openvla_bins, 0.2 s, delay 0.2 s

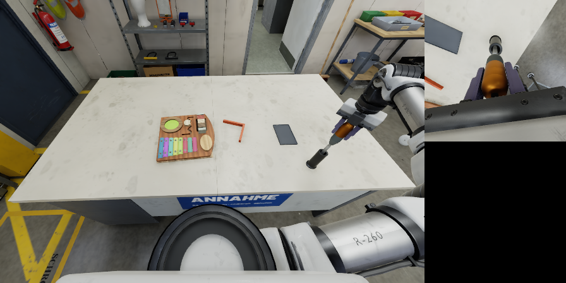R 487 -31 593, 0 62 78, 65 60 -47, 35. Base. Head 0 52. Camera 685, 0 -62 -79

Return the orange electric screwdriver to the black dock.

128 135 136 128 128 128 0 128 128 128 128 128
